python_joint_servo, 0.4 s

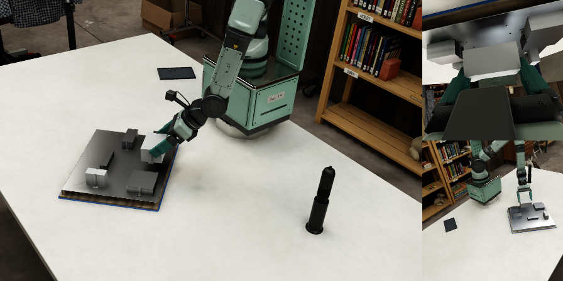R joints -50 51 -17 129 -95 31 0, 394 62 866, 48 -49 -73, 71 70 0, 87. Camera 1040 1033 1687, -54 -62 -57, -78 62 7
arm.servo_j([-0.869, 0.886, -0.289, 2.250, -1.651, 0.533, -0.006])
arm.gripper.move(0.087)

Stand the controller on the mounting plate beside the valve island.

arm.servo_j([-0.858, 0.988, -0.286, 2.221, -1.760, 0.565, 0.133])
arm.gripper.move(0.077)
